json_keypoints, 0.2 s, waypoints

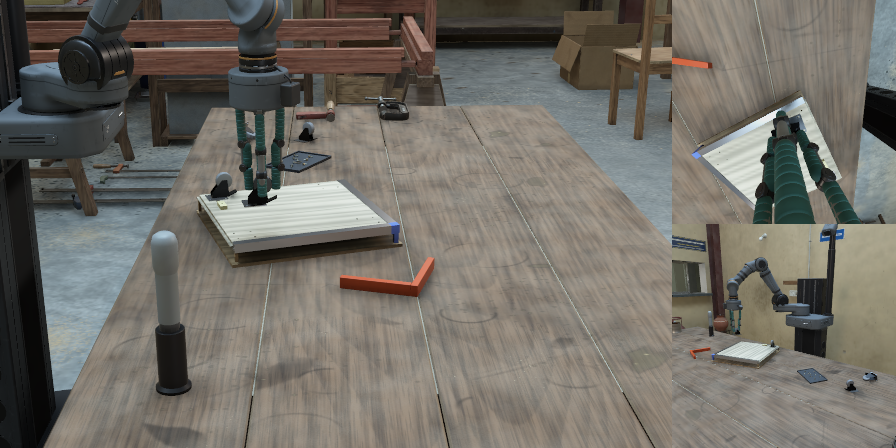R 471 -274 145, 0 0 -100, -84 -54 0, 37. Base. Camera 578 -1936 649, 1 94 -33, 100 -1 -1
{"arm": {"points": [470.9, -274.2, 265.1, 495.6, -258.6, 145.2, 447.1, -289.5, 144.9]}, "base": [0.0, 0.0, 0.000]}

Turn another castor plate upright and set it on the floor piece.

{"arm": {"points": [459.6, -262.2, 248.1, 479.0, -246.3, 128.2, 439.6, -275.9, 128.0]}, "base": [0.0, -0.2, 0.000]}
